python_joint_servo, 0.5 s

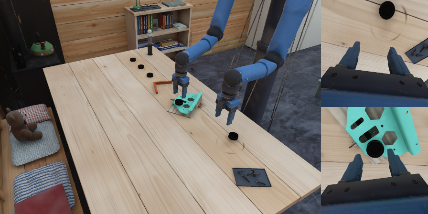R joints -19 14 72 0 -86 5, 496 -75 100, 0 1 -100, -24 97 1, 58. L joints 9 7 92 0 -99 -4, 474 278 158, 0 0 -100, -9 100 0, 64. Torso joints 819. Base. Camera 1181 918 891, -39 -70 -60, -88 48 1
right.servo_j([-0.323, 0.245, 1.264, 0.005, -1.507, 0.084])
right.gripper.move(0.058)
left.servo_j([0.158, 0.120, 1.611, 0.003, -1.736, -0.070])
left.gripper.move(0.064)
torso.move(0.819)
base.move(0.000, 0.000, 0.000)

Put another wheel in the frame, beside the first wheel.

right.servo_j([-0.325, 0.246, 1.285, 0.005, -1.531, 0.086])
left.servo_j([0.241, -0.042, 1.568, -0.002, -1.531, -0.083])
